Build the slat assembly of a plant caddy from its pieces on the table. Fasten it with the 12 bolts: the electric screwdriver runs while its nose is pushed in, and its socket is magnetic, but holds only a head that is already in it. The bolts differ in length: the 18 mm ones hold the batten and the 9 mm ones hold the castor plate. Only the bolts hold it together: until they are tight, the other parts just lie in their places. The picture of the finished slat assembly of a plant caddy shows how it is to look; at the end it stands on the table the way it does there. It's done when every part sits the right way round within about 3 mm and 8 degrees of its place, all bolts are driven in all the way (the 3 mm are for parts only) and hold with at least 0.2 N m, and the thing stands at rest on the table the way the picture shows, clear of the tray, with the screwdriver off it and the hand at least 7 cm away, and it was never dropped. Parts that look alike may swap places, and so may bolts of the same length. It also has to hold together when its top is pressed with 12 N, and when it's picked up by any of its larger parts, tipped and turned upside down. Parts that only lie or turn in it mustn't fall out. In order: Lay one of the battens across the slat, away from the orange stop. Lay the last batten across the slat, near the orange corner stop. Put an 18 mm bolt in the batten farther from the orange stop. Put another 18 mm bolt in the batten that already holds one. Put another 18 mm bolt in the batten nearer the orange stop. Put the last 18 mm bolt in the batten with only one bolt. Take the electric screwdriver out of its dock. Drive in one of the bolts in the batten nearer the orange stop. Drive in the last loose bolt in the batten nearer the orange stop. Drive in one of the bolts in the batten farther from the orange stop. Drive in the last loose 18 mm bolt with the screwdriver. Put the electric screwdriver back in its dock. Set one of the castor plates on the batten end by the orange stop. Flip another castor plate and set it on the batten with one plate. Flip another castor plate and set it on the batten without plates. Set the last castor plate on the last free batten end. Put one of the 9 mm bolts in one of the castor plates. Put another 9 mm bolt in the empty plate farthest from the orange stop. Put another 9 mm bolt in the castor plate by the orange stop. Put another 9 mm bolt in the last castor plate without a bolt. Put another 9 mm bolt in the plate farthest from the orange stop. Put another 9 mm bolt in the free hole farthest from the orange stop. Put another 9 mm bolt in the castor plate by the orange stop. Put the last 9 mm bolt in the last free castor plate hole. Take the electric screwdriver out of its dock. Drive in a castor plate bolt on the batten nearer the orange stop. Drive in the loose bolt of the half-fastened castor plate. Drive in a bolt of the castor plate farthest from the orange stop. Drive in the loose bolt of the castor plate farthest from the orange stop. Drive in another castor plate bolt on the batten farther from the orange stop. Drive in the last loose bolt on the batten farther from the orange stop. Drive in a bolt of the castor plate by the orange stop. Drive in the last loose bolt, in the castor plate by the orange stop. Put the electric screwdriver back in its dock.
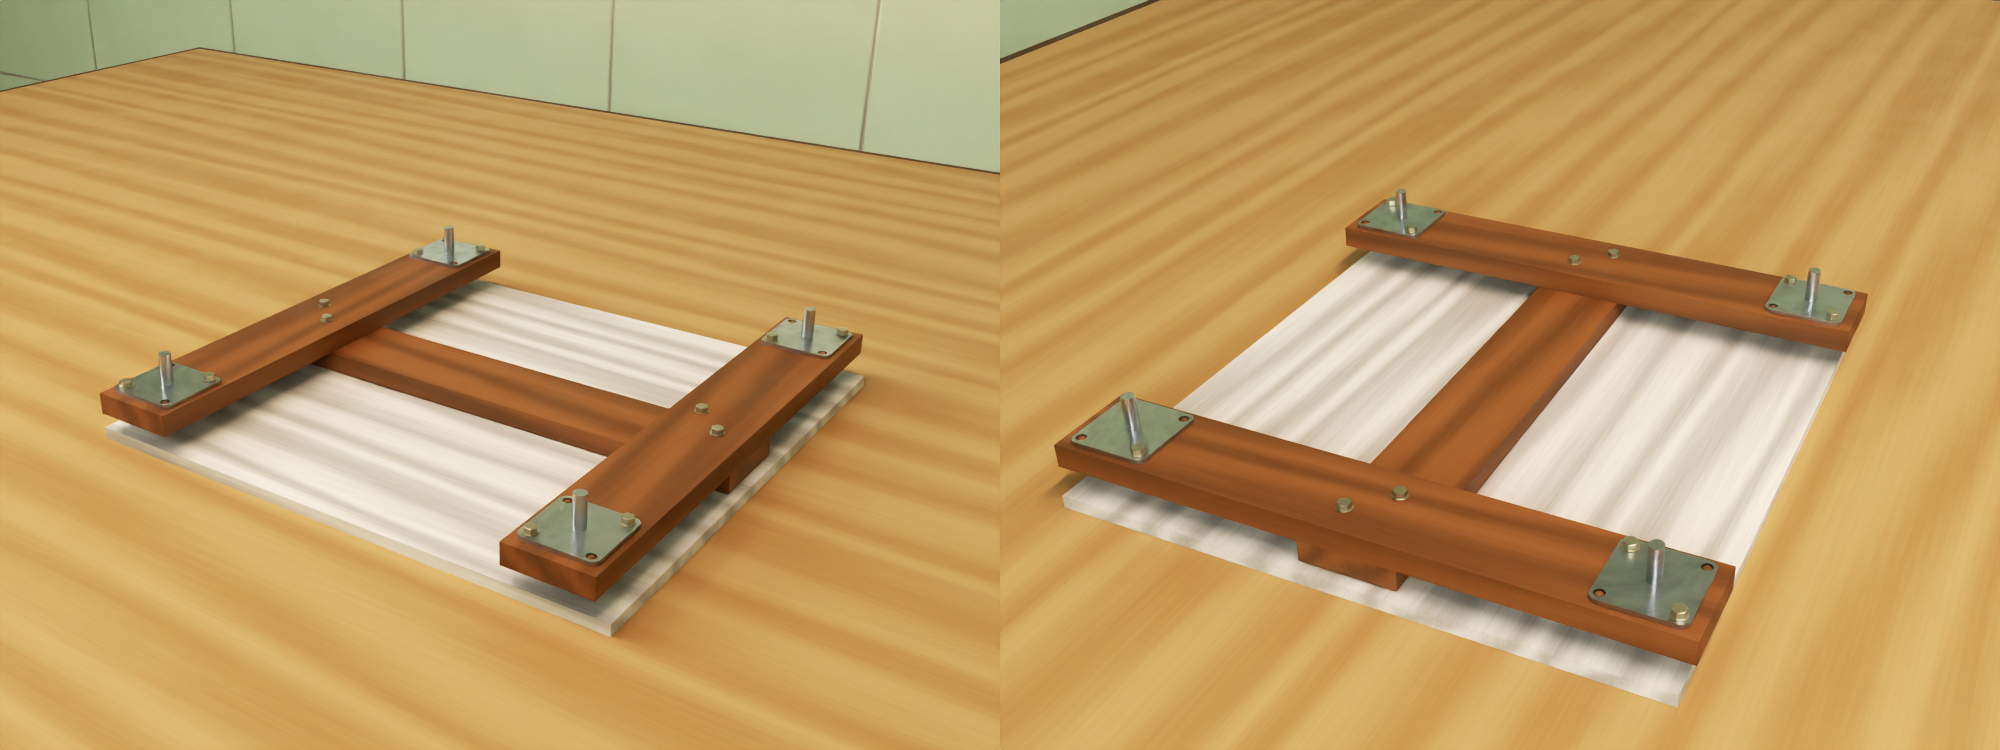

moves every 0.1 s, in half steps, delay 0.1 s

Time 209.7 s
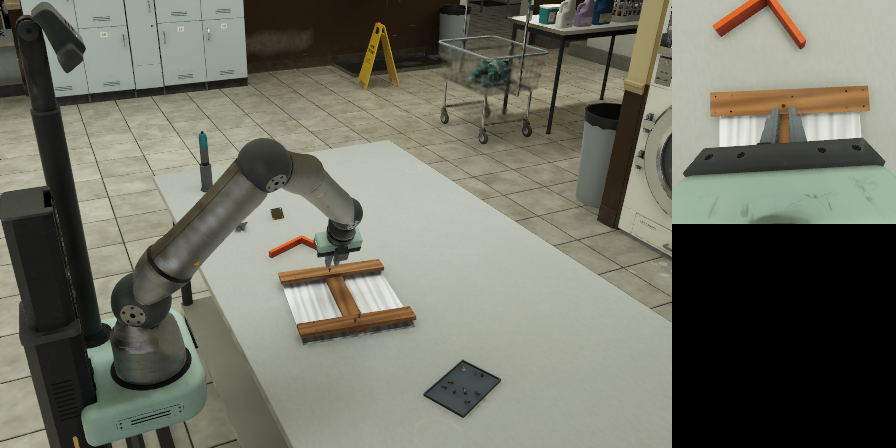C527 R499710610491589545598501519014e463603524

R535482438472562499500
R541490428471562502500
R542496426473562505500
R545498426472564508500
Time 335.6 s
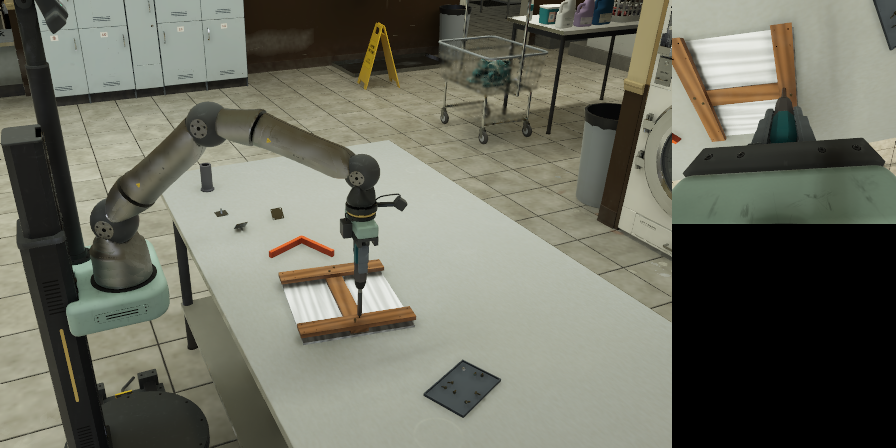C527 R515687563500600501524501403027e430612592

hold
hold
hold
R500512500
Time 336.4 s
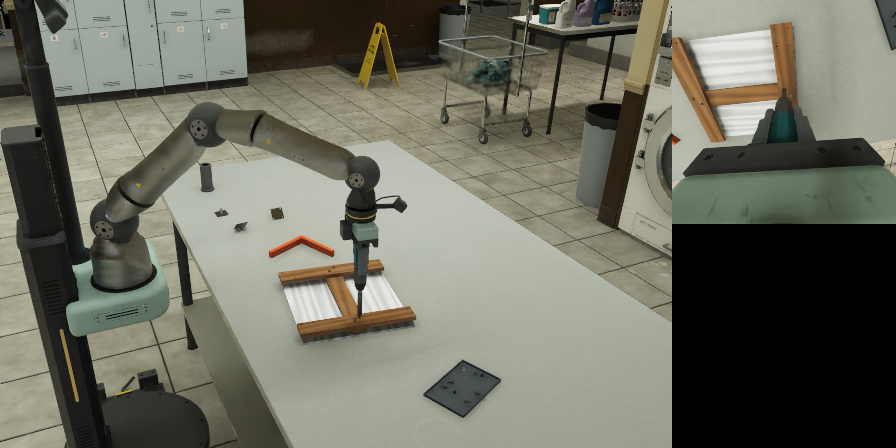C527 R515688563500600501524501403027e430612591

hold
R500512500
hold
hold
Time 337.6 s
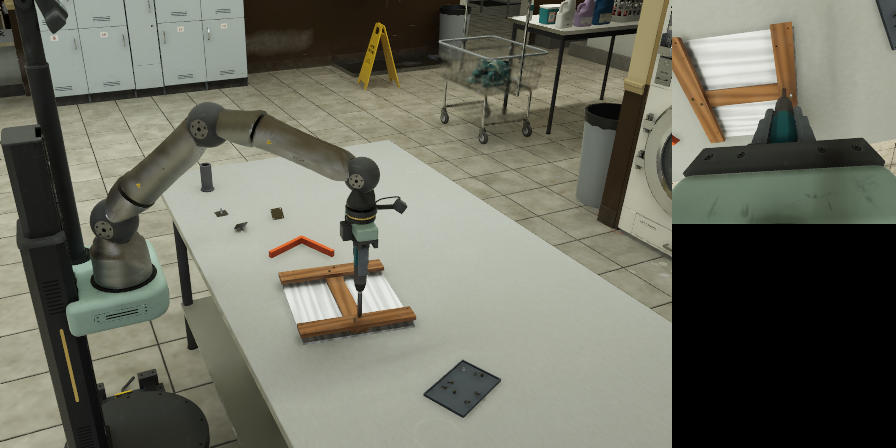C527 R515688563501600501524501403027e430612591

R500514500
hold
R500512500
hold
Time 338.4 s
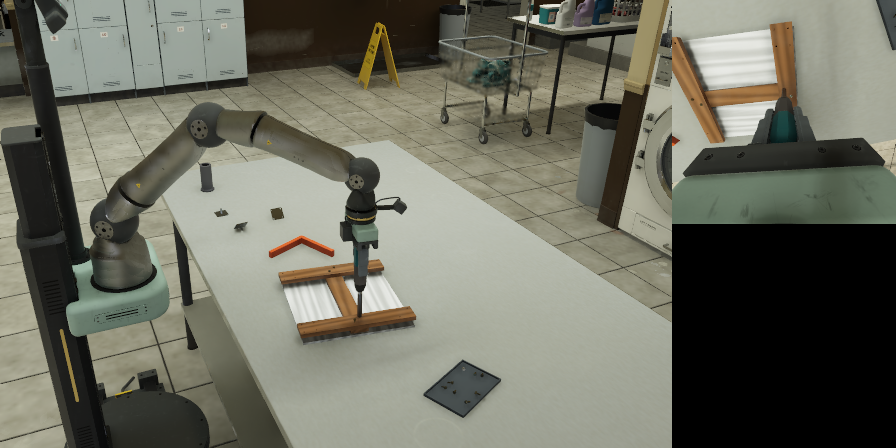C527 R515689563501600501524501403027e430612591

R500512500
R500514500
hold
R500512500
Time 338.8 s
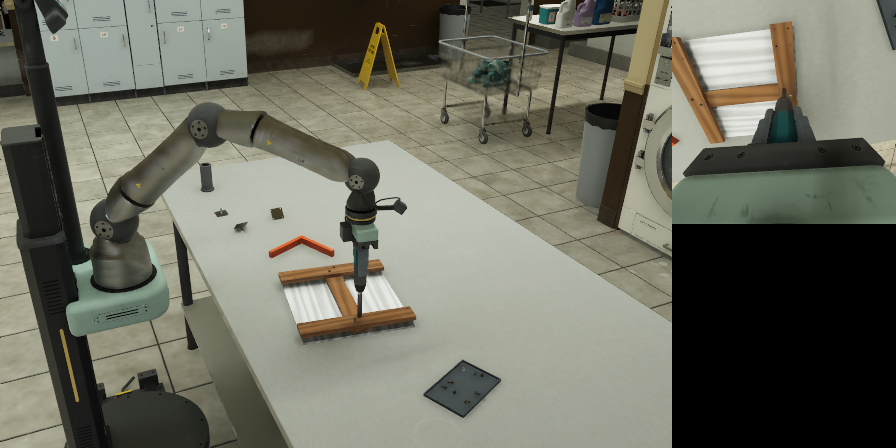C527 R515689563501600501524501403027e430612591

hold
R500512500
hold
R500512500
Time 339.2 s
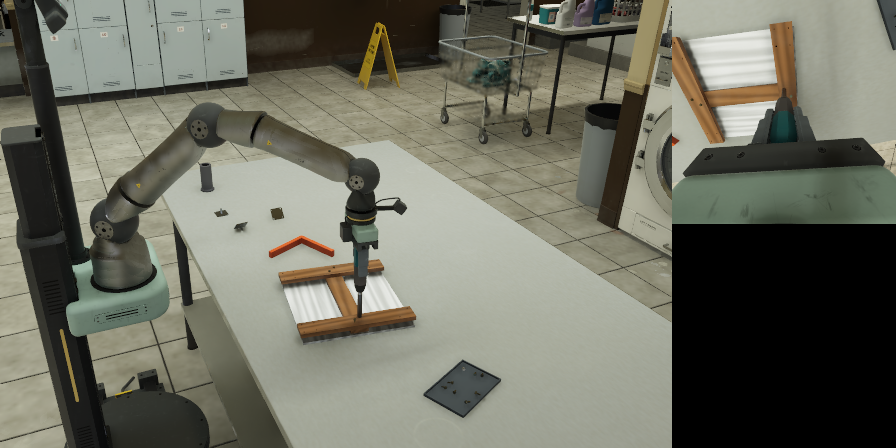C527 R515689563500600501524501403027e431612591

hold
R500514500
hold
R500512500
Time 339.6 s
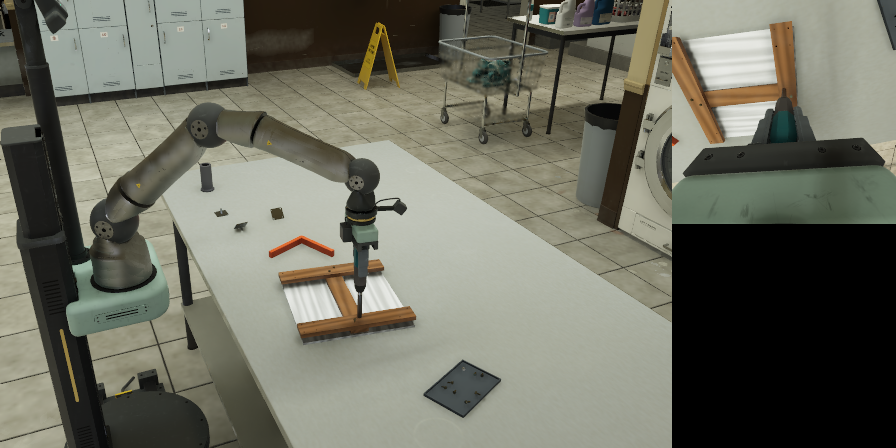C527 R515689563501600501524501403027e431612591

hold
R500512500
hold
R500514500
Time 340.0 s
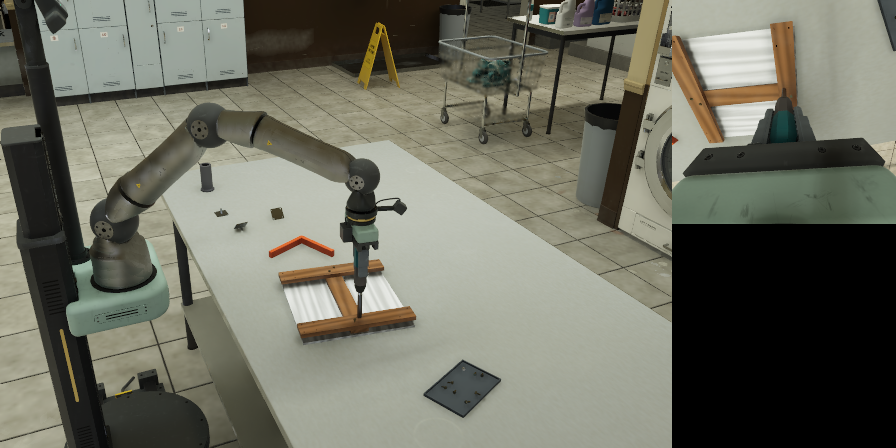C527 R515689563500600501525501403027e431612591

hold
hold
R500512500
hold
hold
hold
R500514500
hold
hold
R500512500
hold
hold
hold
R500514500
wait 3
Re498500488
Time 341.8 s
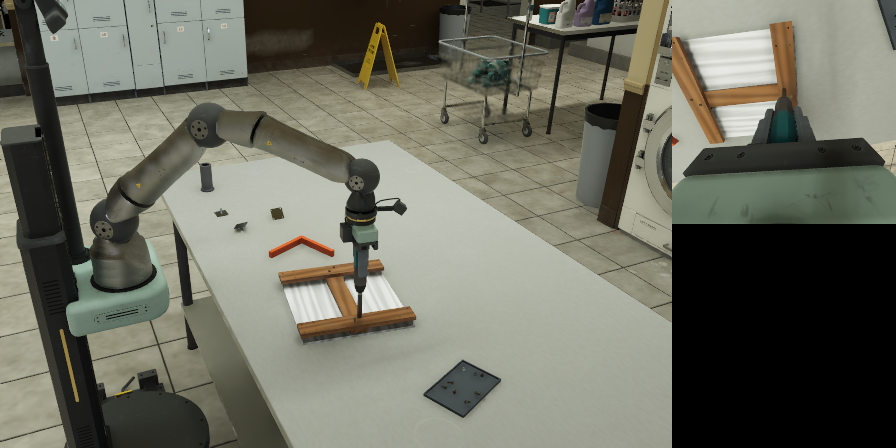C527 R515689563500600501524501403027e431612591

hold
hold
hold
hold
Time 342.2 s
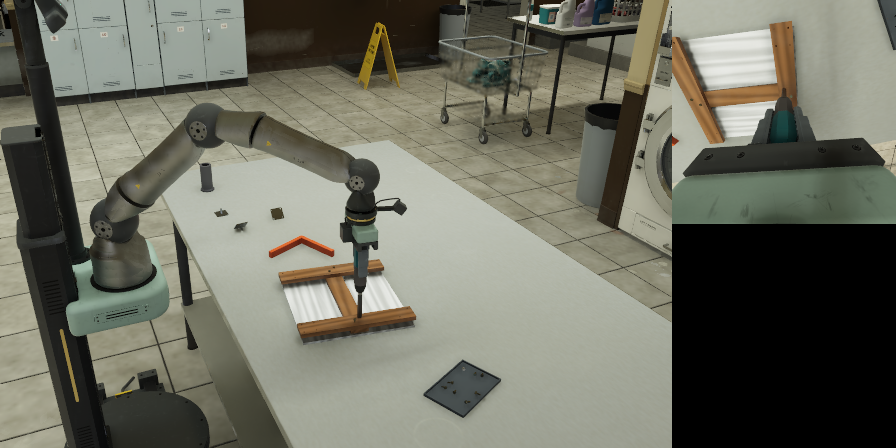C527 R515689563500600501524501403027e430612590

hold
hold
hold
hold
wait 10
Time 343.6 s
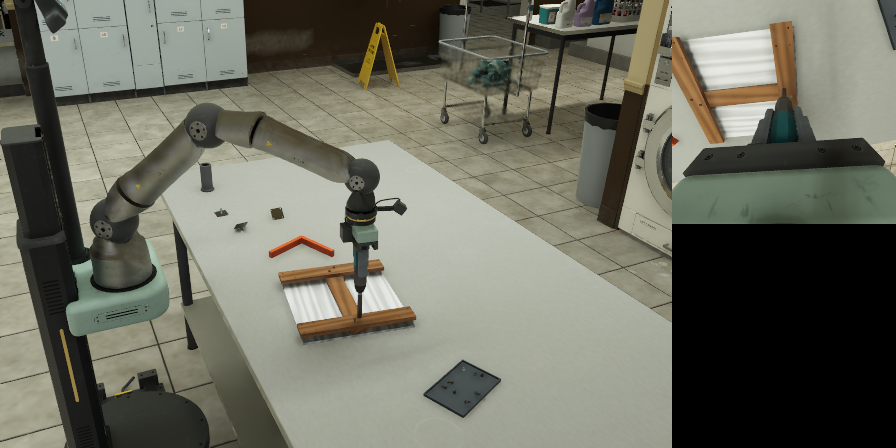C527 R515689563501600501524501403027e430612590

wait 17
R500510500498500501500
R499506503496500500500
R497504511489500497500
R495504521479500495500
R493504529472500494500
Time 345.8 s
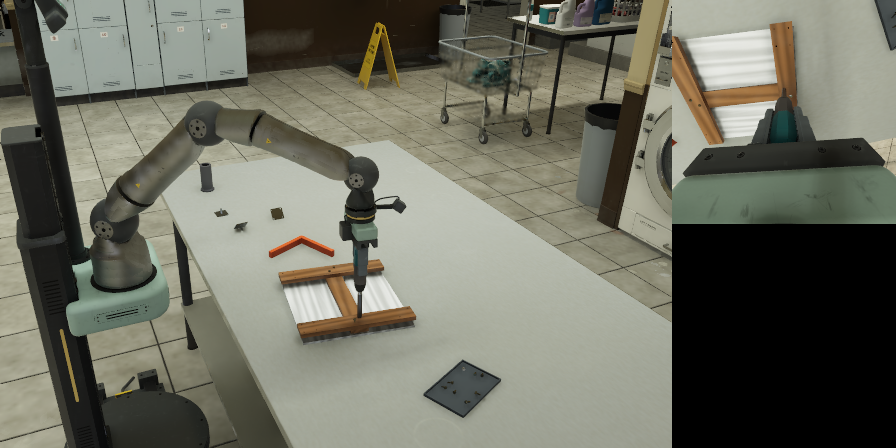C527 R515689565502600497525497403027e429610592

R492508532468500492500
R490510532470500491500
R491512530471500493500
R493512524477500494500
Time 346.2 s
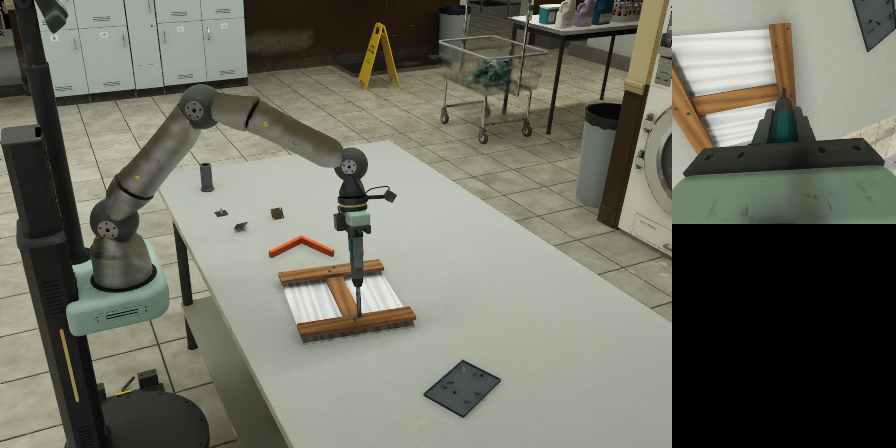C527 R513690573508595471523470408027e423604608

R495510516485500497500
R498506508495500498500
R498502505
R497486504
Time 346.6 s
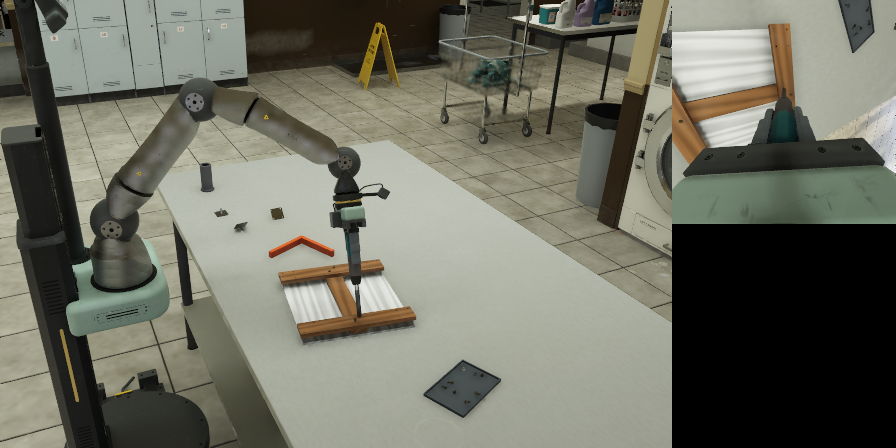C527 R512691576511591461522459411027e422603612

R498464505
R502452492508500502500
R505458479516500505500
R507470462524500507500
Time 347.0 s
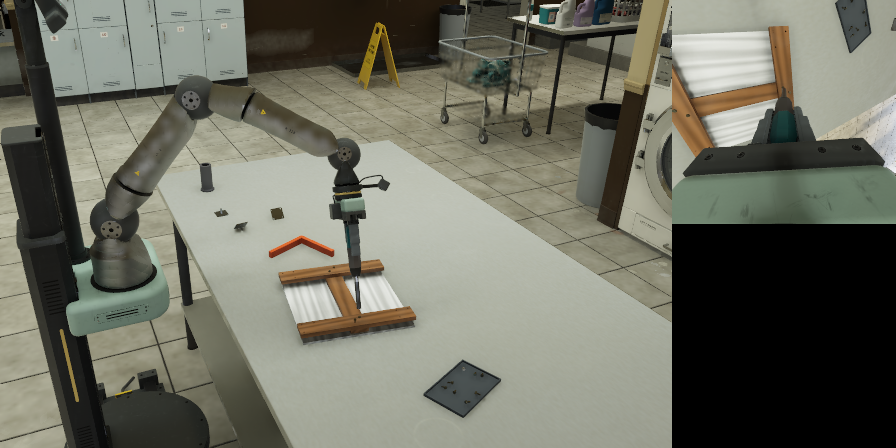C527 R512684576510593464523463410027e421602610

R506480452529500507500
R508490446532500508500
R510494447533500507500
R510502454526500507500
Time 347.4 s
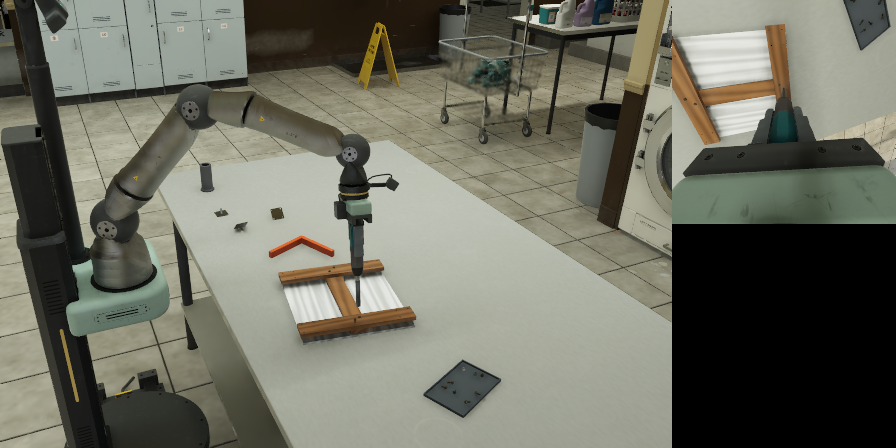C527 R513679565503599488525488404027e426607595

R506508468519500506500
R503508485511500503500
hold
hold
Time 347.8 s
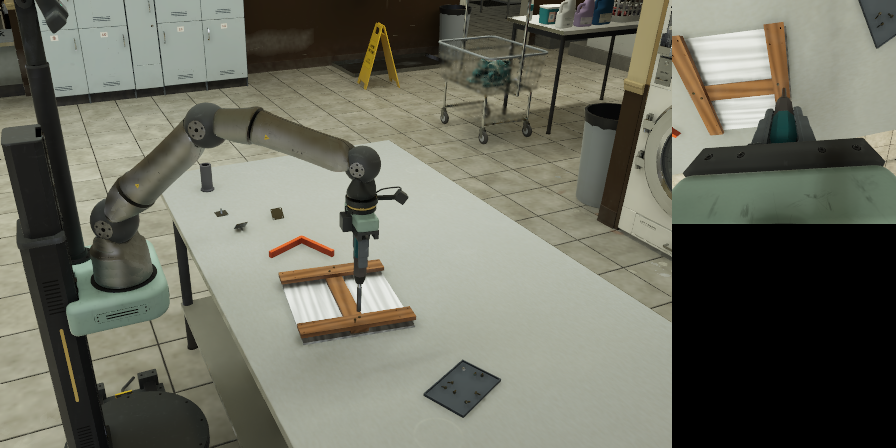C527 R515681559500600501525501403027e430612589

hold
hold
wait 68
R497500499
R489506497
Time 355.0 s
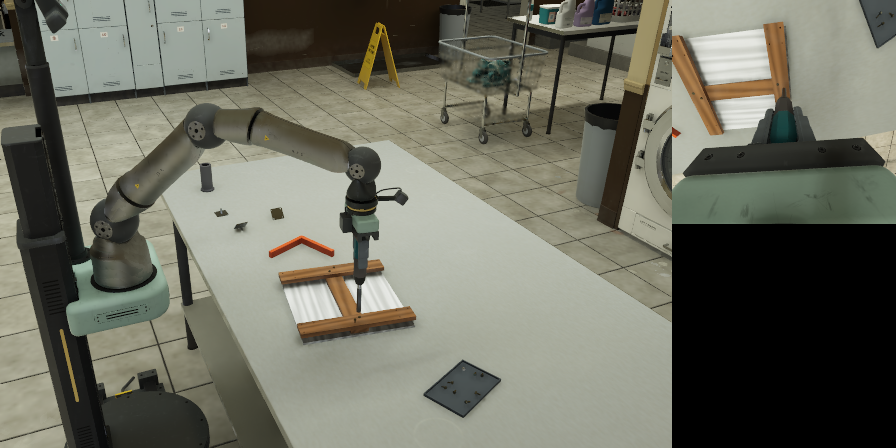C527 R515681559500600501525501403027e430612589

R484510495501500497500
R491514496
R497518499
R501520502
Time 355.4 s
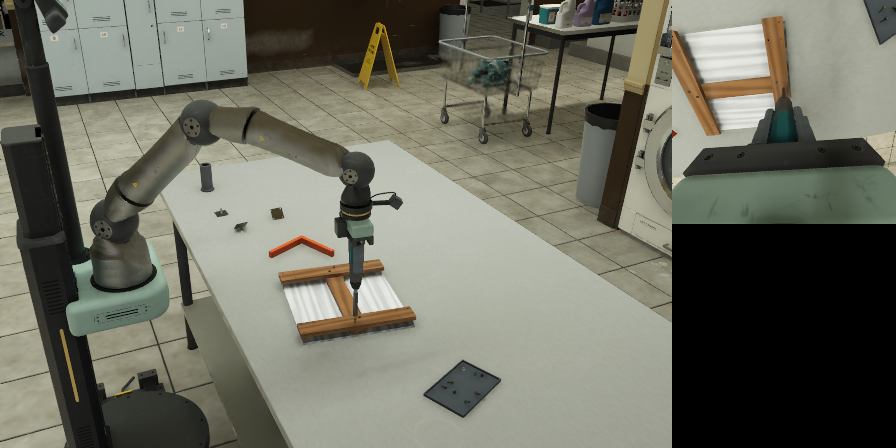C527 R512684558501600501525501403027e428610589

R500516500
R500516500
R500516500
hold
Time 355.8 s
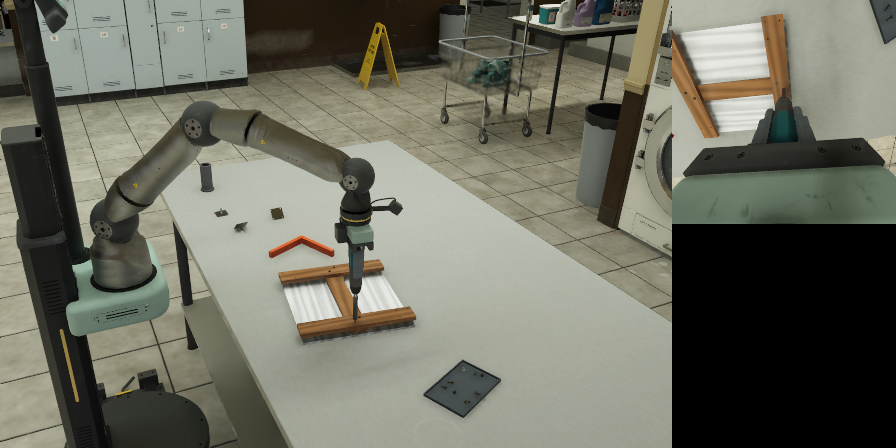C527 R512687558501600501525501403027e428610589

hold
R500512500
hold
hold
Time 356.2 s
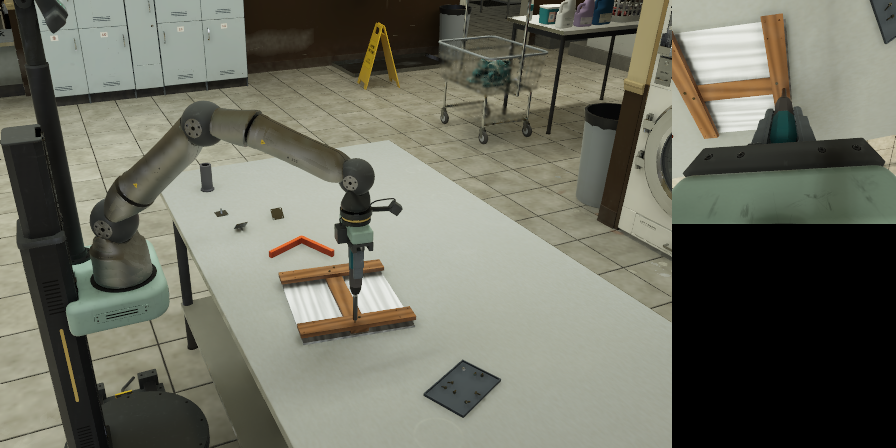C527 R512687558501600501525501403027e428610589

hold
R500510500
hold
R502510499
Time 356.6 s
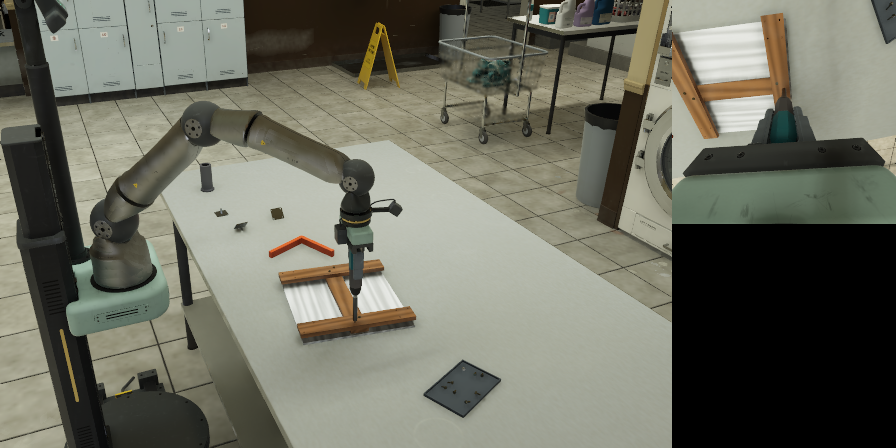C527 R512688558501600501525501403027e428611589

R502512499
hold
hold
hold
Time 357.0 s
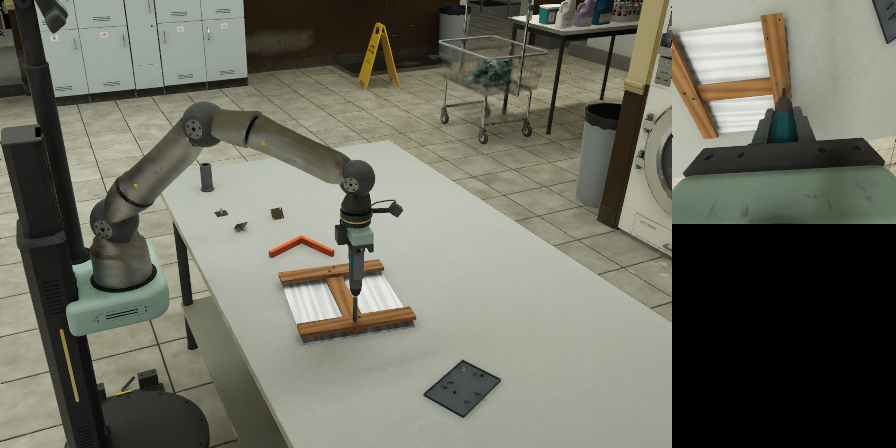C527 R512688558501600501525501403027e429611588

R500512500
hold
hold
hold
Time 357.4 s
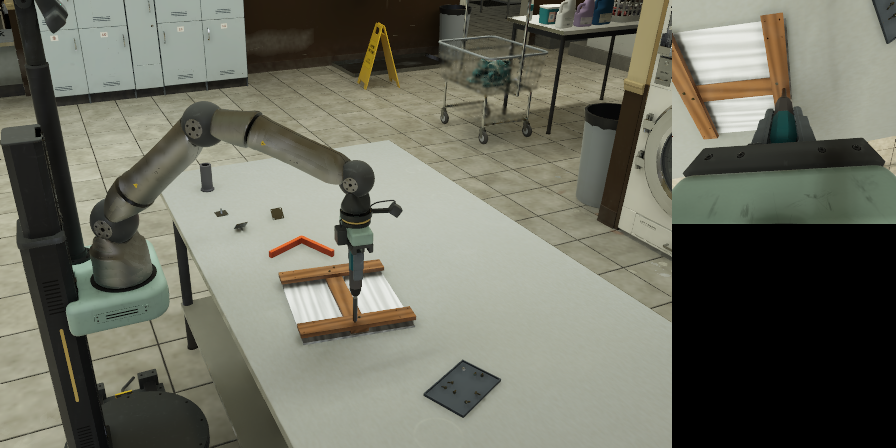C527 R512688558501600501525501403027e428611588

hold
R502512499
hold
hold
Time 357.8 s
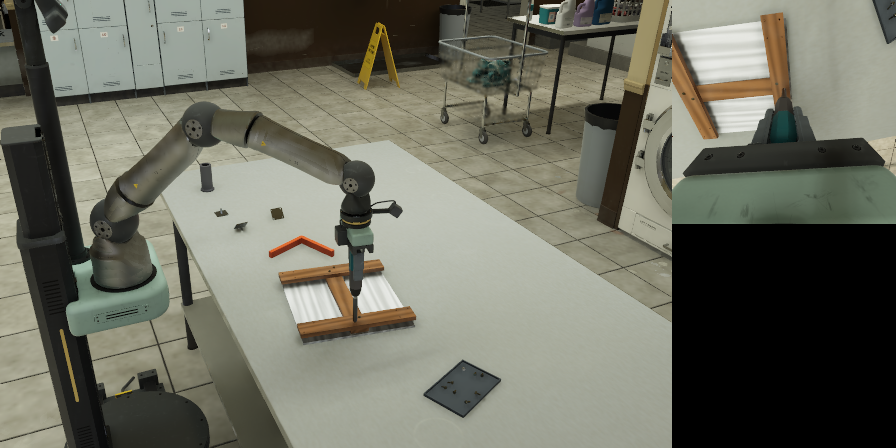C527 R512688558501600501525501403027e429611588

R500512500
hold
hold
hold
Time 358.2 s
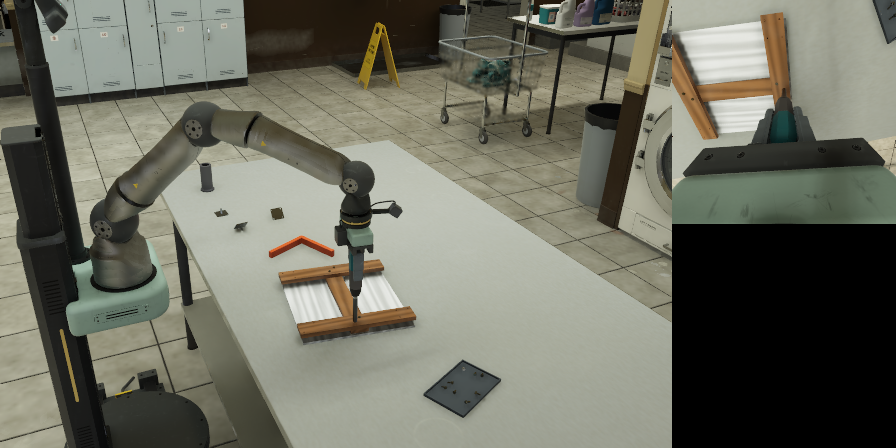C527 R512688558501600501525501403027e429611588

hold
hold
R500512500
hold
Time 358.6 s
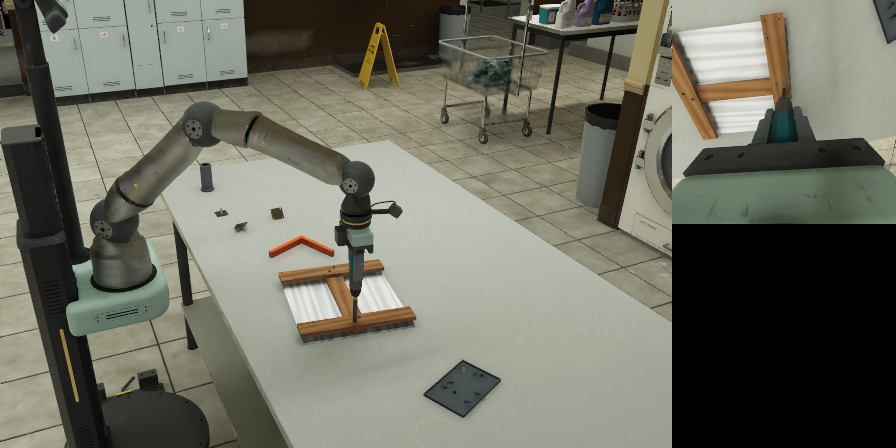C527 R512689558501600501525501403027e429611588

hold
R502512499
hold
hold
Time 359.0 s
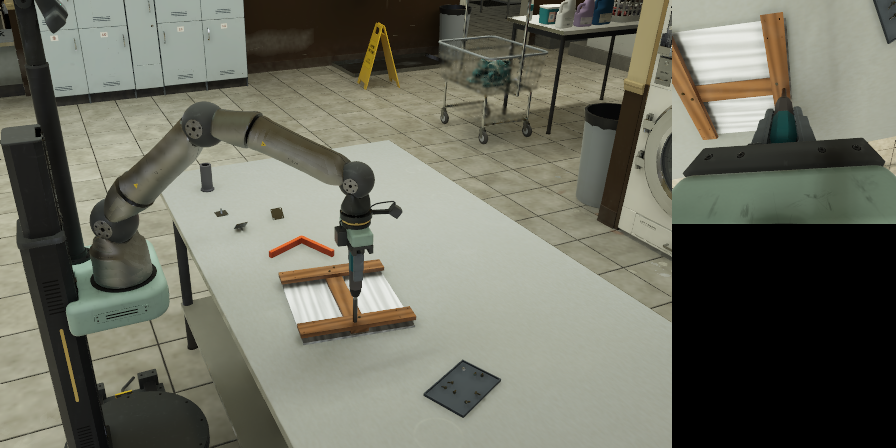C527 R512689558501600501525501403027e429611588

hold
R500512500
hold
hold
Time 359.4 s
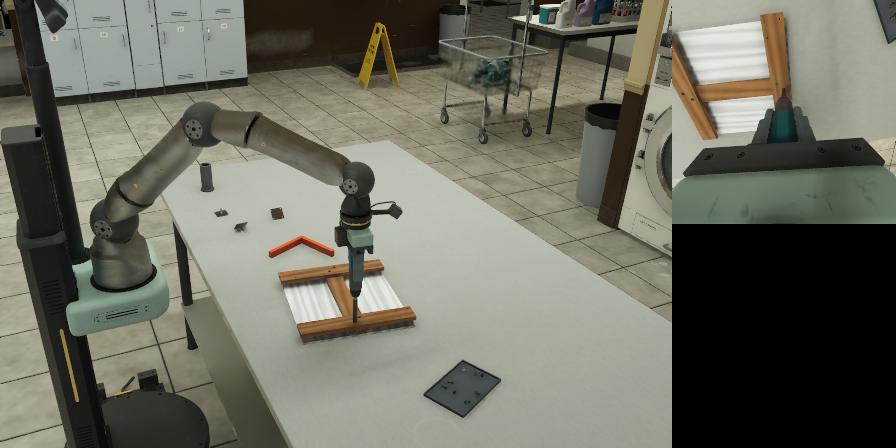C527 R512689558501600501525501403027e429611588

hold
hold
R502512499
hold
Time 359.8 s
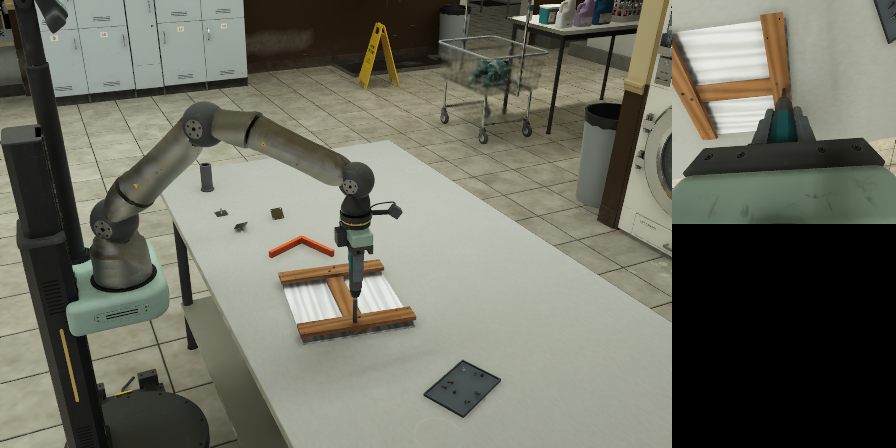C527 R512689558501600501525501403027e429611588

hold
R500512500
hold
hold
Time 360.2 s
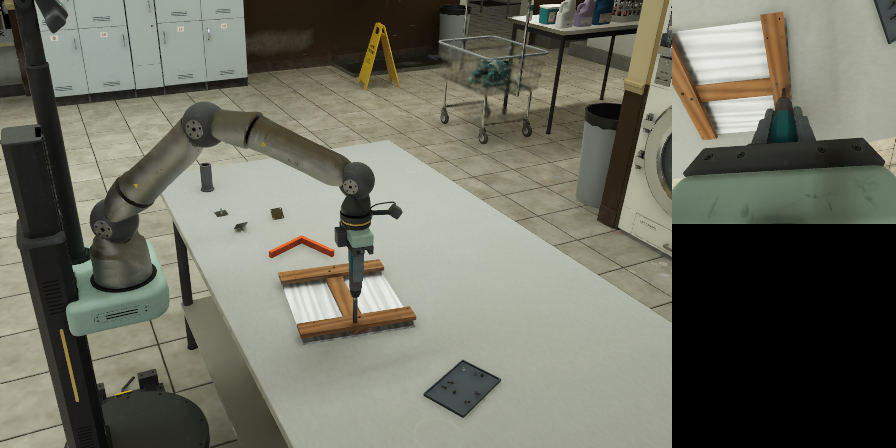C527 R512689558501600501525501403027e429611588

hold
hold
hold
hold
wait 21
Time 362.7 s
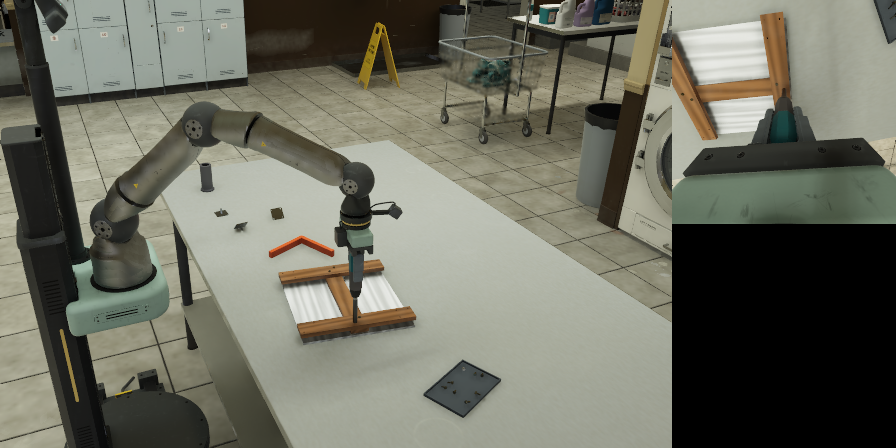C527 R512689558501600501525501403027e429611588

hold
hold
hold
hold
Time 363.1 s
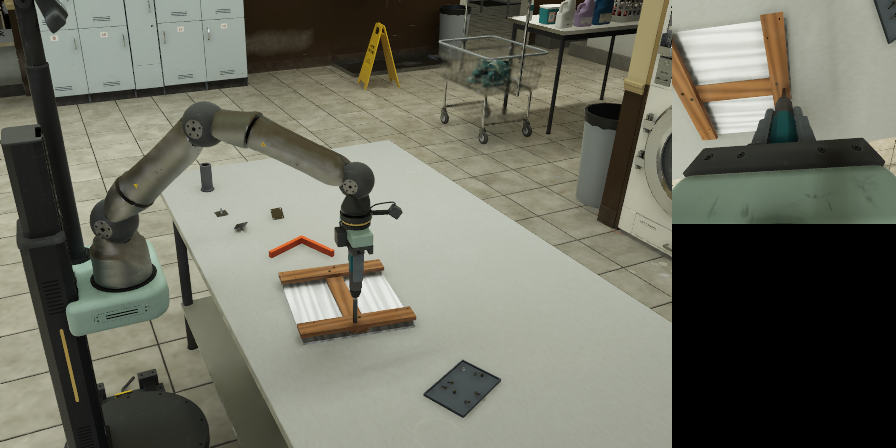C527 R512689558501600501525501403027e429611588

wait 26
R501510502498500501500
R500506504496500500500
R497504515486500496500
R495504525478502493500
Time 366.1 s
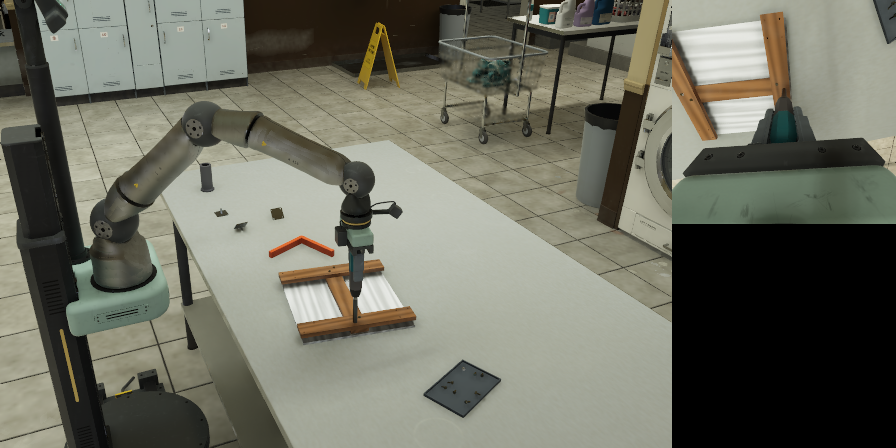C527 R512689559501600498525498403027e427609591

R494506531471502493500
R493510533471500493500e478476548
R493512533470500491500
R492514532473500492500
